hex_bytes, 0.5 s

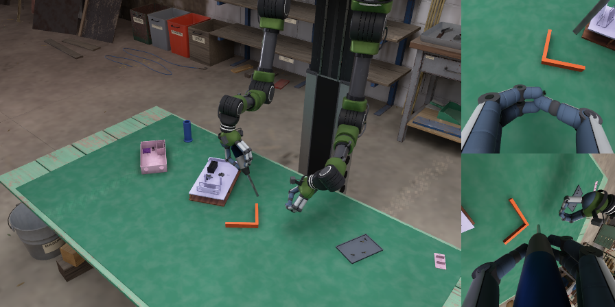R 34 997 1438, 42 79 -45, 75 -58 -32, 26, tips 0 -21 144, 12 23 146, -12 21 146. L 208 1127 1330, -60 80 -6, -9 2 100, 0, tips 0 3 128, 12 -3 130, -12 -3 130. Base. Camera 1231, -1 55 84, 100 1 0

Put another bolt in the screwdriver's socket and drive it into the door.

800800800800800800E9A80080080080080080080080080092E8C889B6807AF5A0FFF800800800800800800800800800800800800
